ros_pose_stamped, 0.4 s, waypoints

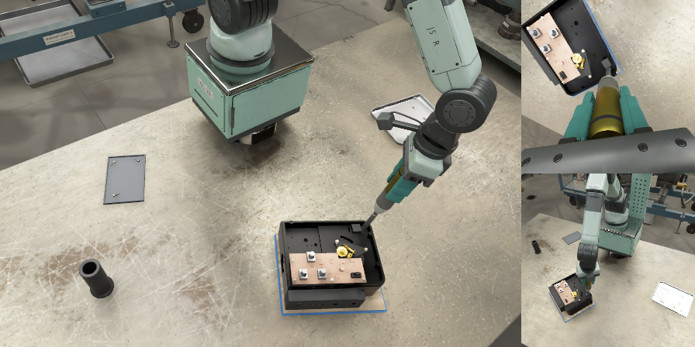R 483 18 225, -6 -13 -99, -65 76 -6, 33. Camera 662 -489 829, -46 40 -80, 57 82 8
pose: {position: {x: 0.4831, y: 0.0176, z: 0.2248}, orientation: {x: 0.342, y: -0.937, z: 0.050, w: 0.049}}
gripper: {position: 0.0332}

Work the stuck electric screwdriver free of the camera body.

pose: {position: {x: 0.4800, y: 0.0159, z: 0.2258}, orientation: {x: 0.345, y: -0.936, z: 0.060, w: 0.021}}
gripper: {position: 0.0230}
